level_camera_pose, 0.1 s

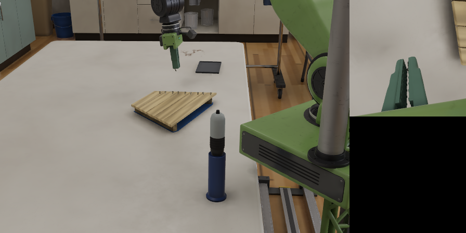R -2 542 1702, 12 99 -6, -21 -4 -98, 6. Base. Camera 1381, -1 39 92, 100 2 0
R500636675512599494479496402006 B500500500

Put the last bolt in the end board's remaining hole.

R493636666498600497482497402000
